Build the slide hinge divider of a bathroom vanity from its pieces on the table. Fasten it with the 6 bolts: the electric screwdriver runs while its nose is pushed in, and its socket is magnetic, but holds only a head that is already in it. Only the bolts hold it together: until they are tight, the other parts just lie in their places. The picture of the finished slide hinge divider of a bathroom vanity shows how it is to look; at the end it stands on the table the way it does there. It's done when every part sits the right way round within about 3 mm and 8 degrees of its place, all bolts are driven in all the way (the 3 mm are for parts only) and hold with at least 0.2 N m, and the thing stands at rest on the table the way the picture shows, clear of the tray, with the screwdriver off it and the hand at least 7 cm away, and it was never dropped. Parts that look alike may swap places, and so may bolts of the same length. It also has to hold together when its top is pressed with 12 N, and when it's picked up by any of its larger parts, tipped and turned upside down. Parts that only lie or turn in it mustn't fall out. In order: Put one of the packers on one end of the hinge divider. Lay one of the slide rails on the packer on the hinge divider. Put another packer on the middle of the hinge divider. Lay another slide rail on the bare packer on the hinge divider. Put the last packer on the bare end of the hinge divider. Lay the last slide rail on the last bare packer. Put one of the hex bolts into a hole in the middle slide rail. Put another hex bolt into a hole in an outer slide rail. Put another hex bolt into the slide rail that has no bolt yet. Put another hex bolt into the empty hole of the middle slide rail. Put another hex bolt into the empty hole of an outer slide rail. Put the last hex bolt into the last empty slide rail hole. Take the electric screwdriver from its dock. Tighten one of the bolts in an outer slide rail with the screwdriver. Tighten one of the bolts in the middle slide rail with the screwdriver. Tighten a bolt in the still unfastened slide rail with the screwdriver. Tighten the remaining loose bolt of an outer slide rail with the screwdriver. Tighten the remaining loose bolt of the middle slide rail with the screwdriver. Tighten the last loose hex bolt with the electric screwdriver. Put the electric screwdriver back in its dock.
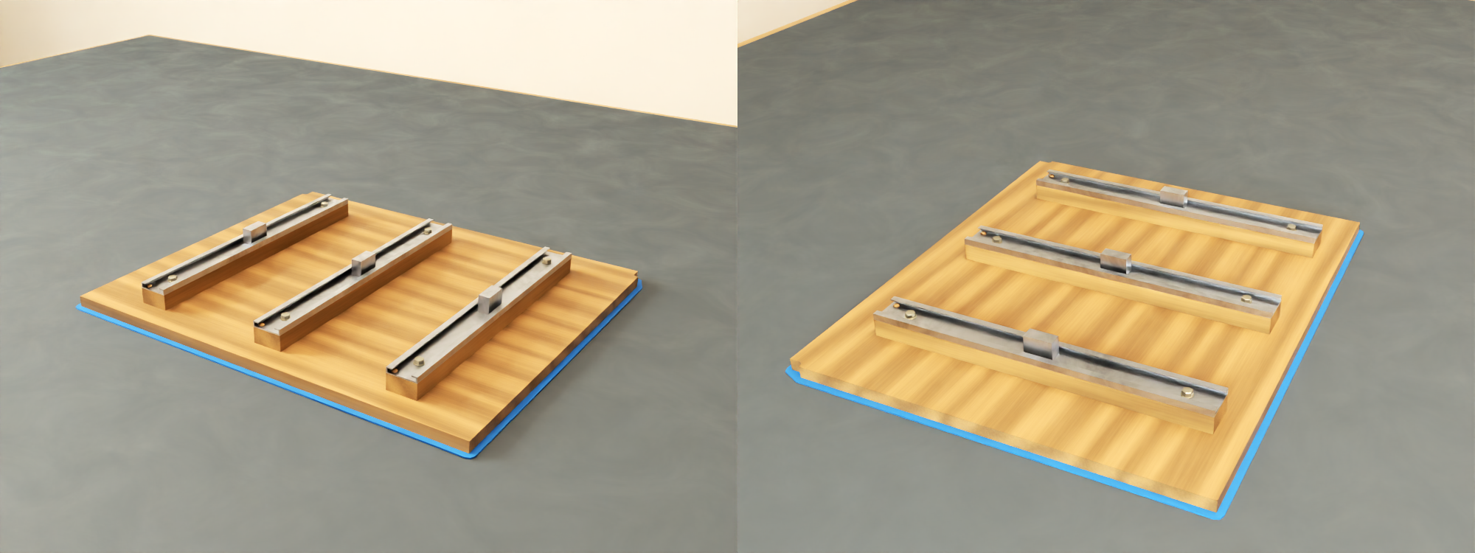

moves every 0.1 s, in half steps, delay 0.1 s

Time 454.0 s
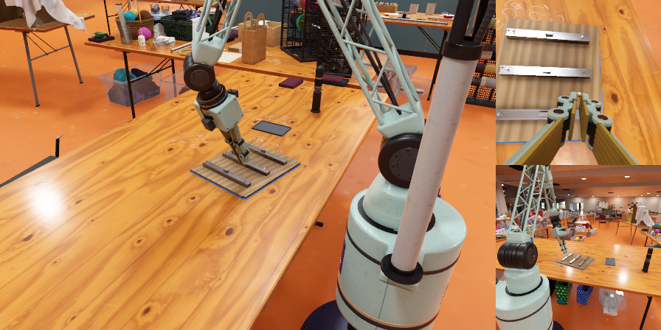C530 R493658526535590527567496426006e517477490

R484514455509484501500
R492510475502490501500
R497504490
hold
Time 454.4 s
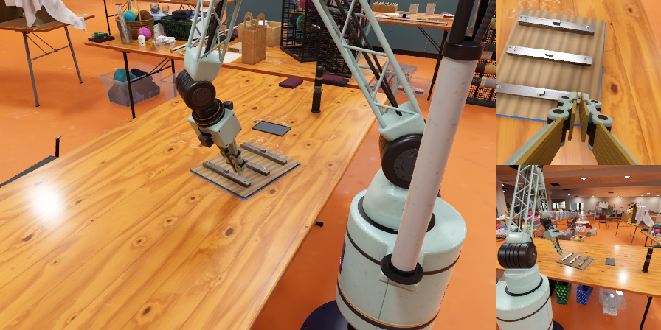C530 R491661517531588536575501434006e511478478

hold
R500500500500500500500
R500500500
R500500500502500499500
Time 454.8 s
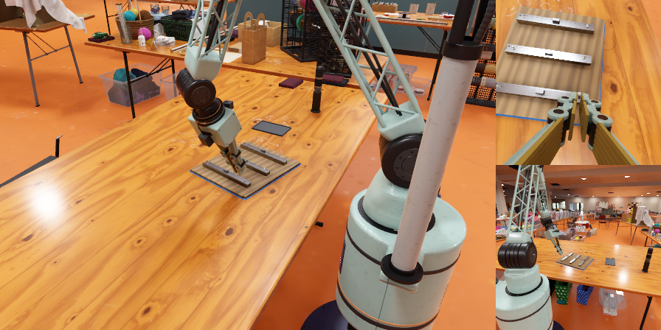C530 R491661517531588535575500433006e512478479

hold
hold
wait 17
R500502500
R500506500
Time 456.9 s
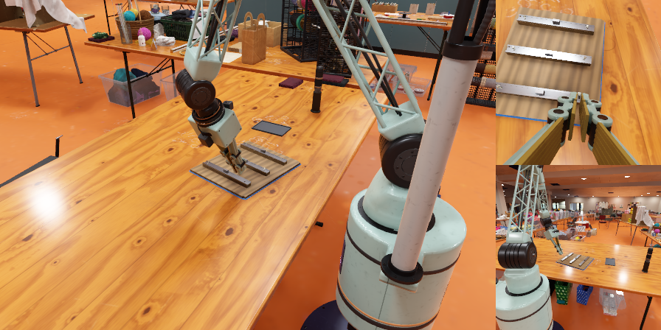C530 R491661517531588536575501433006e512478479

R502512501502500501500
R502514501
R502512501
R504512501
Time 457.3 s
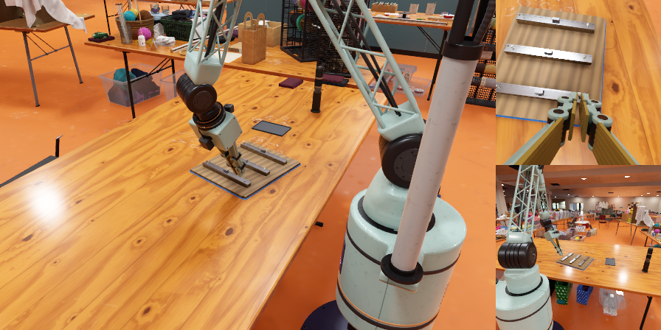C530 R491663518531588537574502433006e510479479

R504512501501500502500
R502512501
R500512500501500502500
R500512500501500502500
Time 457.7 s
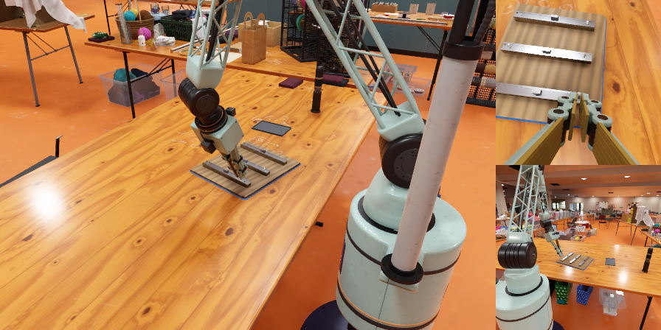C530 R492667518530588537574503433006e507481479

R502510499
R502510499501500502500
R502512499
R502512499
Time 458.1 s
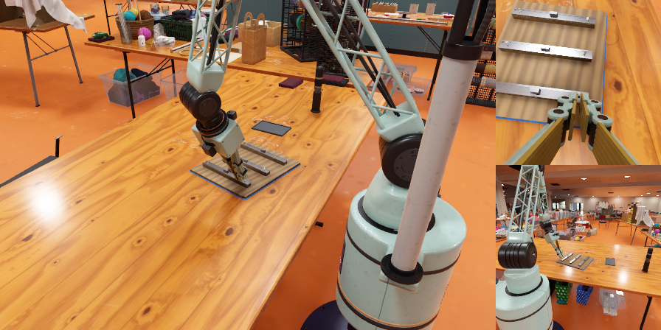C530 R492669518530588538574504433006e506482480

R500510500
R500506500
R501504502
R502504501
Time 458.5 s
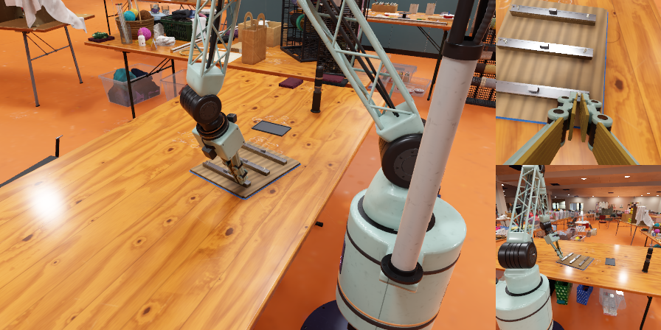C530 R492671518530588537574504433006e504484480

R502504499
R500504500
R498504501
R498504499
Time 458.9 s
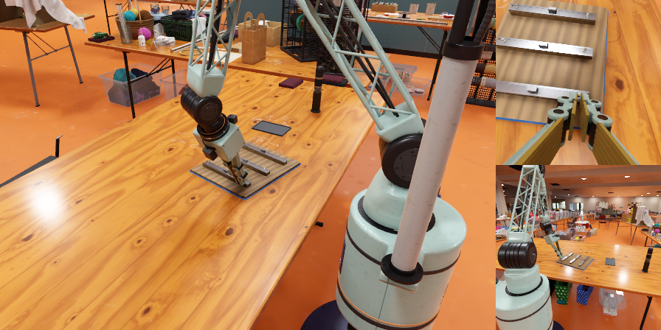C530 R492672518530588537574504433006e503484480

R499502498
R502502499
R502504501
R501504502
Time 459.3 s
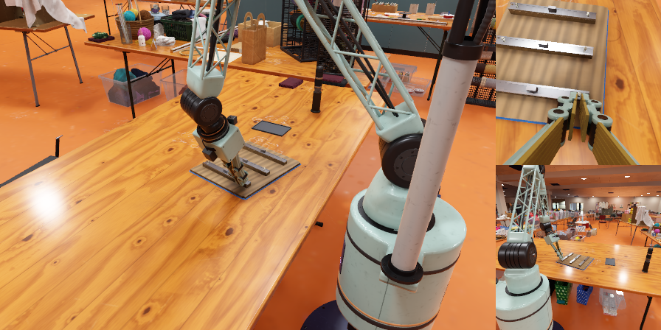C530 R492672518529588538574504433006e502485480

hold
R498502501
hold
R500502500
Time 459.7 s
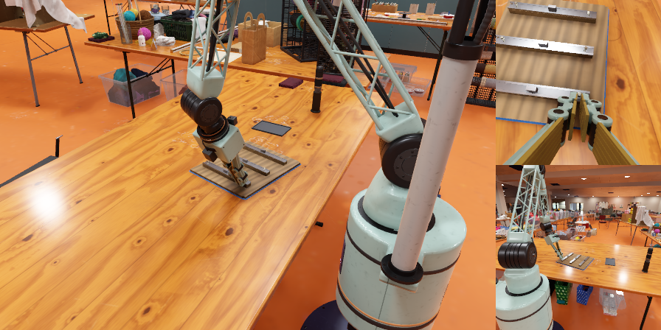C530 R492673518529588537574504433006e502485481

hold
hold
hold
hold
hold
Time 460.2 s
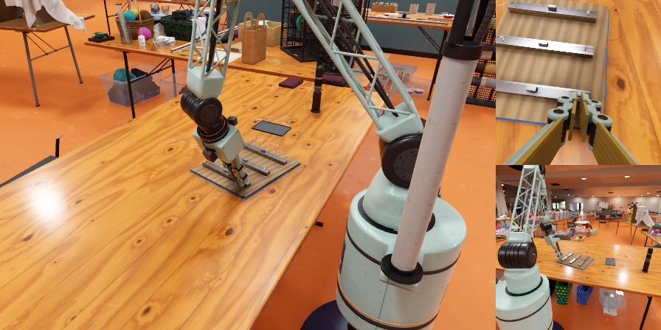C530 R492673518529588537574504433006e502485481

hold
hold
hold
hold
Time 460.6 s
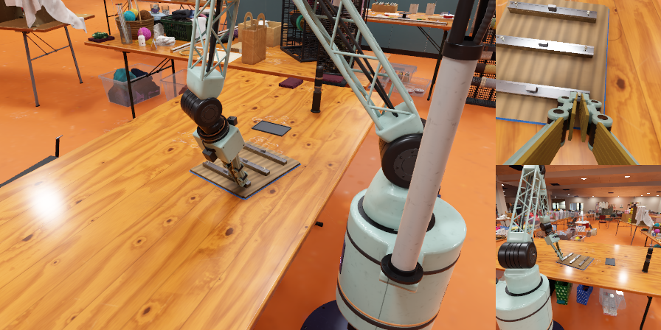C530 R492673518529588537574504433006e502485481

hold
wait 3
R500500500500500500514
R500500500500500500507
hold
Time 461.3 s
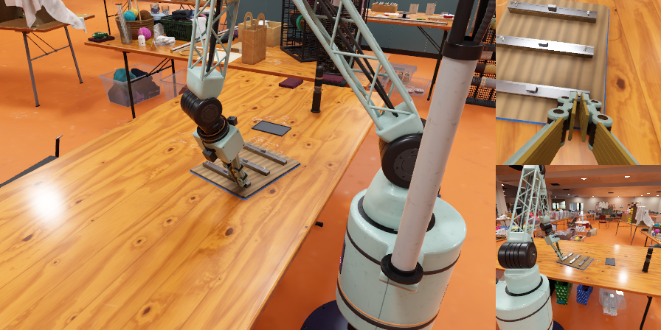C530 R492673518529588537574504433015e502485481

hold
hold
hold
hold
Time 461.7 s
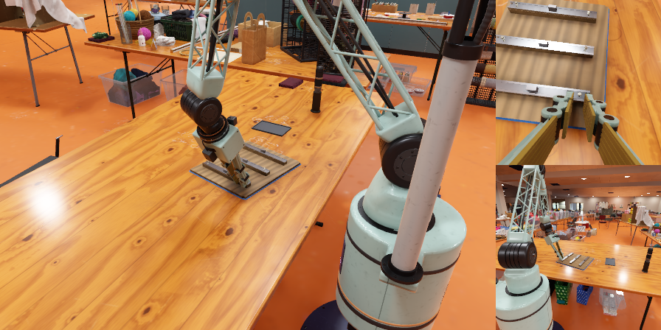C530 R492673518530588537574503433013e502485481

hold
hold
hold
hold
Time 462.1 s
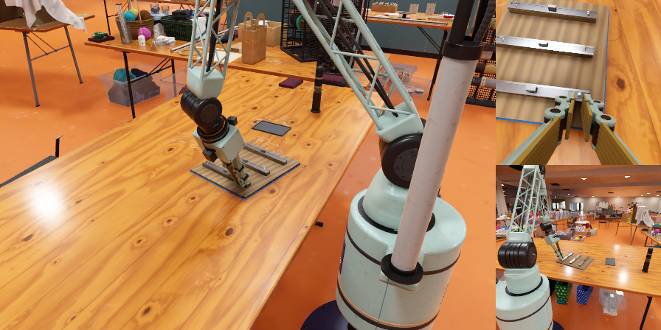C530 R492673518529588537574504433013e502485481

R499496498
R499490498
R499476496
R496460495
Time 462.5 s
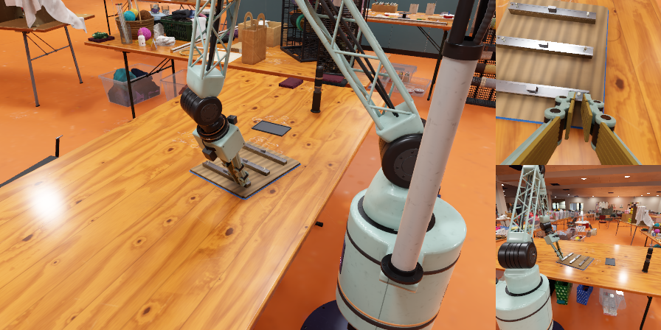C530 R492671518529588537574504433013e503484480

R496458493
R494470495
R498484499
hold
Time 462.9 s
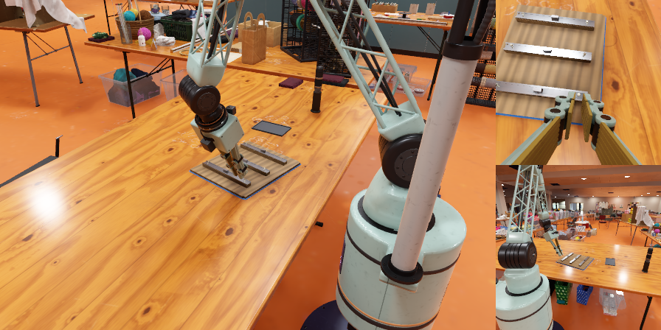C530 R491663516529588538574504433013e510479478

hold
hold
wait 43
R501498502500500500540
R503496510500500500540
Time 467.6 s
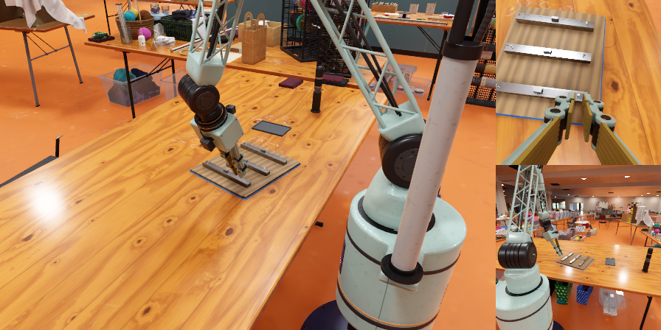C530 R491663516529588538574504433013e510479478

R509492522498500501540
R521484540497498503540
R530478556497498503540
R537474572495500504540
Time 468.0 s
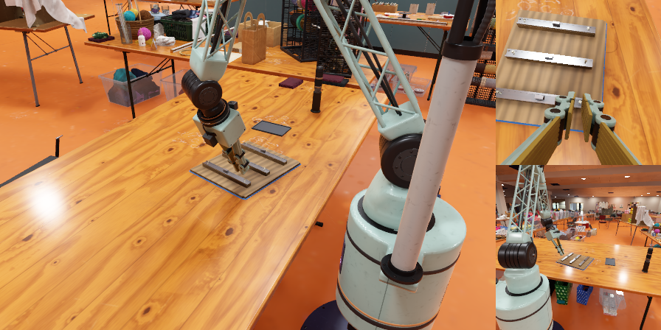C530 R493661521529589536575503434014e514477481

R538474583495500504540
R543470585495498506529
R542472581497498505500
R548472582497500503500
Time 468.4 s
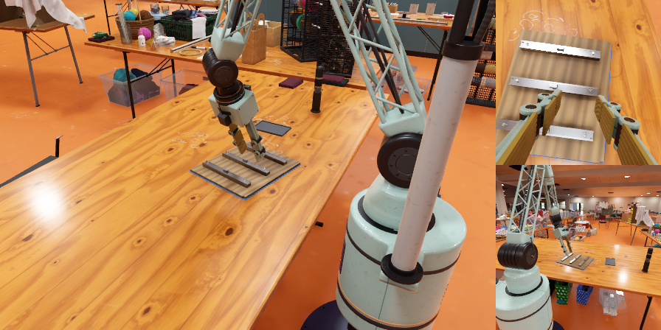C530 R501655539525592531575502434070e528472492

R550472581499498502500
R549470583499498502500
R543468585499500502500
R541472586499500502500
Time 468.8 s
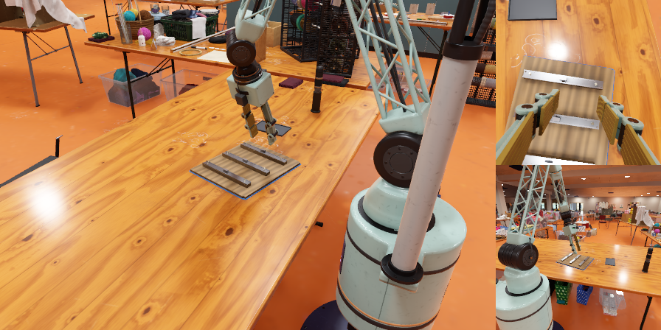C530 R513648560521594527575502434071e546467502

R542474583499498502500
R540474584499498502500
R541474586499500502500
R541474588499500502500
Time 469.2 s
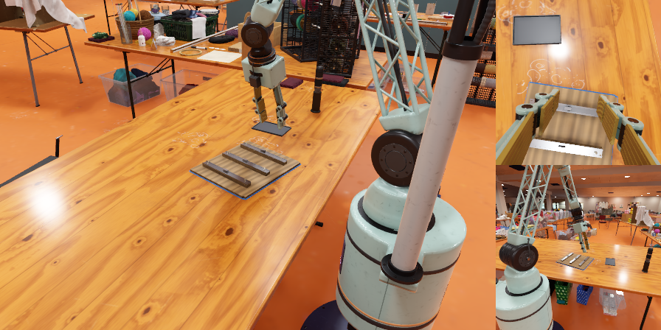C530 R522642578517596523576502435071e556466509

R543474587497498503500
R545474587496498501500
R548474588498500501500
R548476590499500502500
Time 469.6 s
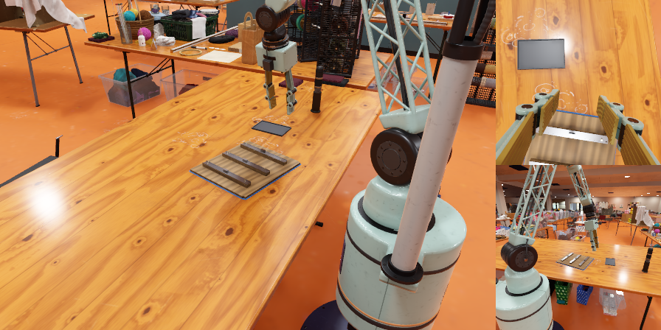C530 R532636598514597518576501435070e563467517

R547478592499498502500
R543476592499498502500
R541472588499500502500
R543472585497500503500
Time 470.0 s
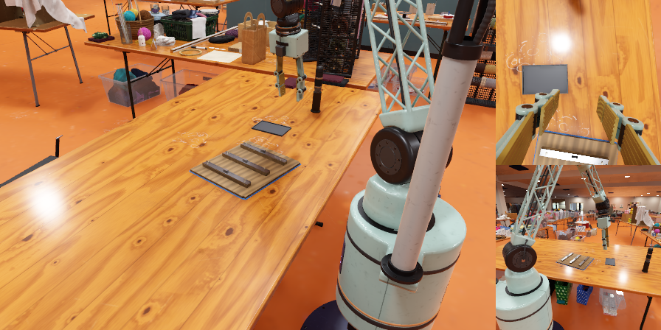C530 R541632615511598514577501436070e568469525

R541478588497498503500
R544478589499498502500
R546478588499500502500
R543480587497500503500
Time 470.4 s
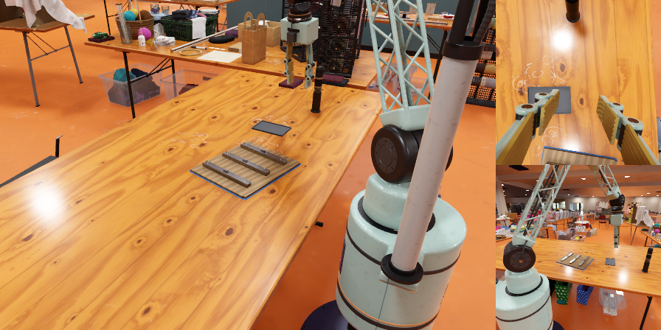C530 R551626635507599510577501436071e574474536

R540482584497500503500
R542482581497500503500
R544480581497498503500
R545482585497498505500
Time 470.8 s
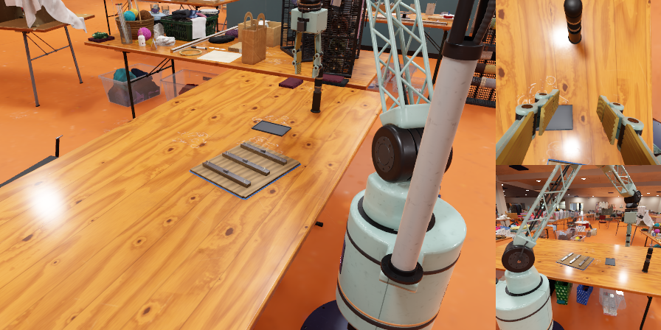C530 R561621653504600505577500436071e579481549

R543482587497500505500
R543482587499500502500
R539486586500500500500
R538490584500500500500
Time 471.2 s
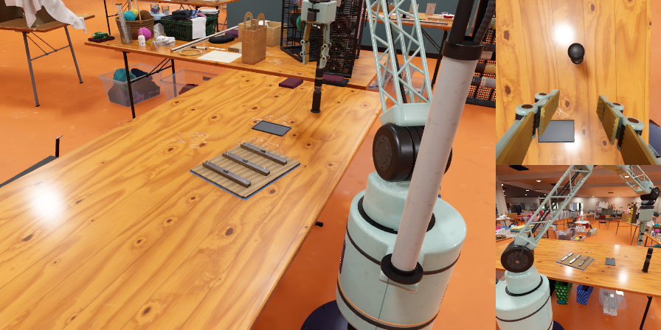C530 R571616672500600501578500437071e584491563

R534496577
R528498556
R517498535
R505500517
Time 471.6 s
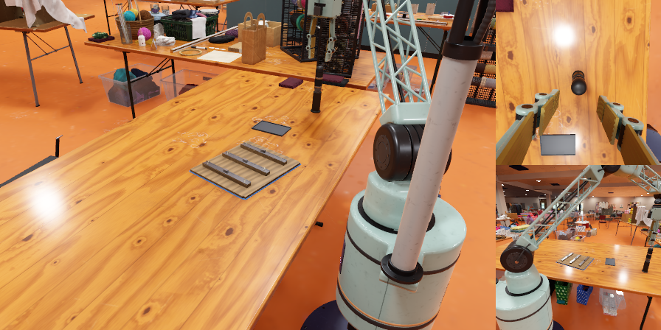C530 R579614688500600499578500437071e588502576

R500502506504500499500
hold
hold
hold
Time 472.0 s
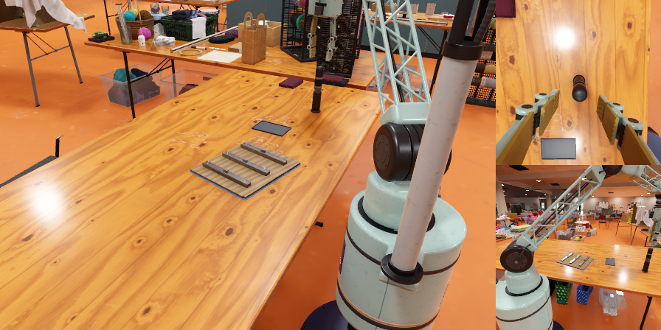C530 R579614690500600501578500437071e588503576

hold
hold
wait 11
R500500500500500500484
R502514499
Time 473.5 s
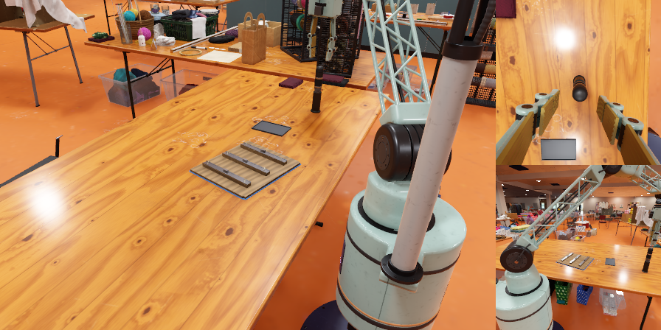C530 R579614690500600501578500437071e588503576

R504534501
R502560501
R500576500
R498580501
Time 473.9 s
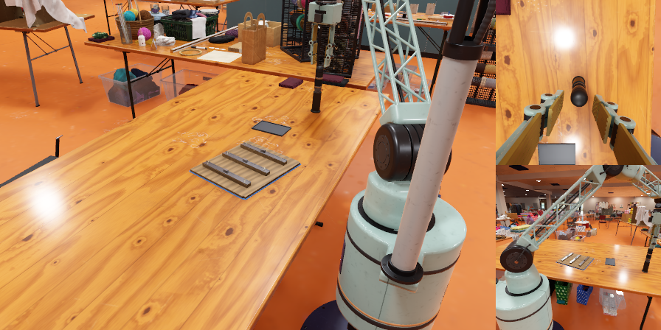C530 R580624690500600501578500437054e588504578

R501578502
R500566500
R500548500
R501526498
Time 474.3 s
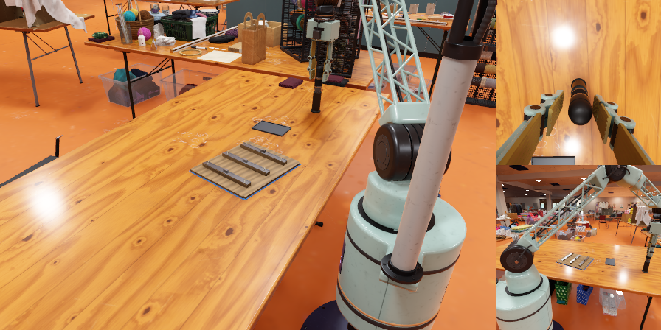C530 R580640690500600501578500437055e588510583

R504516499
R502508499
hold
hold
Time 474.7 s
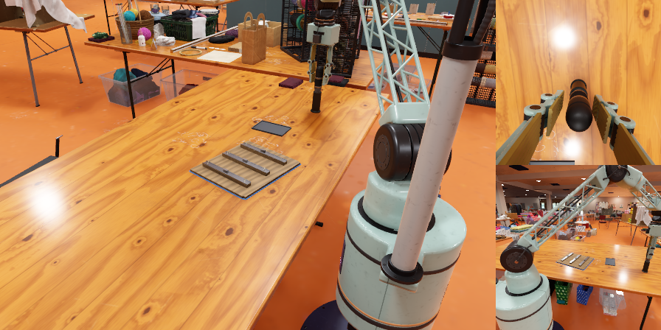C530 R580643690500600501578500437055e588510583

R500500500500500500460
R500500500500500500460
R500500500500500500460
R500500500500500500460
R500500500500500500464
